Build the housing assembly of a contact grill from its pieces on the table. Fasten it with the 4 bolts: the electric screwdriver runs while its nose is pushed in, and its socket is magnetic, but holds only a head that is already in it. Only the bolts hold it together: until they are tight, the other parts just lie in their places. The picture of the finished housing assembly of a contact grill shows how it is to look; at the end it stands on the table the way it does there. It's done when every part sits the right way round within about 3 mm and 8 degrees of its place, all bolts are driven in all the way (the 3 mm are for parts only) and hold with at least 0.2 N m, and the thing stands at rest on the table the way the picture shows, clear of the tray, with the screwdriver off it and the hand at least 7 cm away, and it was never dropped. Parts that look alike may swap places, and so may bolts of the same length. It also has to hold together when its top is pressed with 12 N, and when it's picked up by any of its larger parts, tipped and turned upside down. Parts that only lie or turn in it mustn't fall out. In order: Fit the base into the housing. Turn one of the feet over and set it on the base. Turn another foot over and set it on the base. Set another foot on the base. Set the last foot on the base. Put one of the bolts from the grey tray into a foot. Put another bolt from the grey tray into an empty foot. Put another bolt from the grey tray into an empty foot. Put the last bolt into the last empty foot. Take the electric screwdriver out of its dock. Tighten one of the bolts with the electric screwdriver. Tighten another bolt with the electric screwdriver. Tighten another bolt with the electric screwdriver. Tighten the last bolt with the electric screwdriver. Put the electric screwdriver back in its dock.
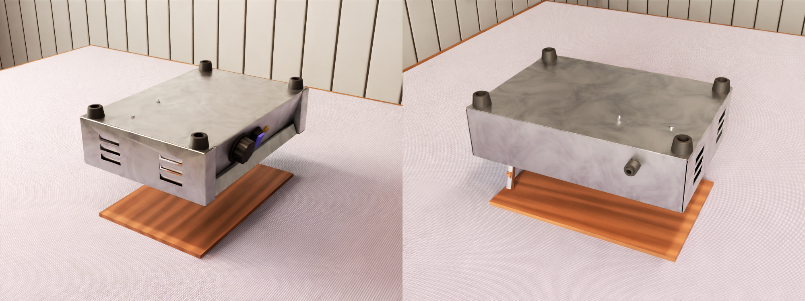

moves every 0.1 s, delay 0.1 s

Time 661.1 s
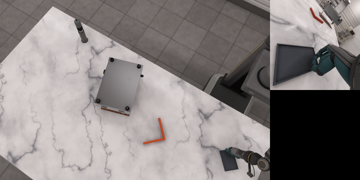C572 R638826261500600500423500564000t515534590i516545591m506538554e685731304

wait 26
R499497500
R499492500
R499488500
R500487501
R500490501
hold
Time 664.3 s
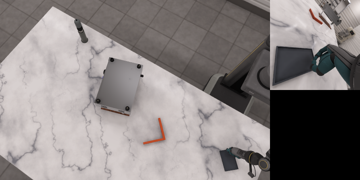C572 R638823261500600500423500564000t515534590i516545591m506538554e685729304

hold
hold
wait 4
B500495500
B499487500
B498477500
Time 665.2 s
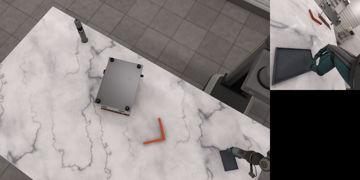C572 R638821261500600500423500564000t515534590i516545591m506538554e685728305

B498468500
R499499501t501503499 B497460499
B497452499
B496445499
B496439500
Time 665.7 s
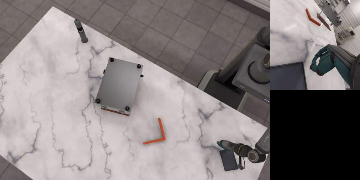C572 R624821272500600500423500564000t515534590i516545591m506538554e670728316

B495434500
B495430499
B495429499
B495428499
B495428500
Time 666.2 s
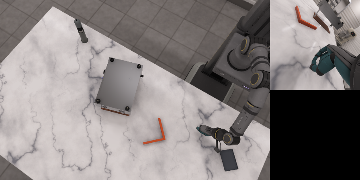C572 R595821293500600500423500564000t515534590i516545591m506538554e642728337

B495430500
B495434499
B496438499
B496443499
B496450500
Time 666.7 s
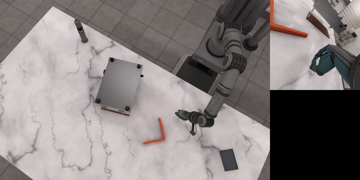C572 R567821315500600500423500564000t515534590i516545591m506538554e614728358

B497458500
B498466500
B499475499
B499485500
hold
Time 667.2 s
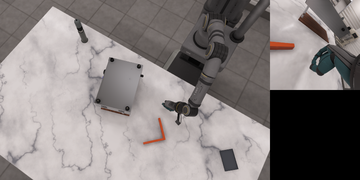C572 R550821328501600500423500564000t515534590i516545591m506538554e597728371

hold
hold
hold
hold
hold
